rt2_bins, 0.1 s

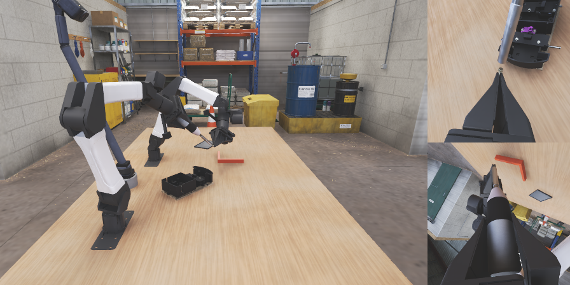R 263 15 254, 58 64 -50, -77 22 -60, 36. L 374 91 147, -9 -77 -64, -74 48 -47, 2. Camera 368 -1014 498, 0 96 -30, 100 -1 -1

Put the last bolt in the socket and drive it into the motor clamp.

0 128 128 128 128 128 128 167 127 127 128 128 128 128 255
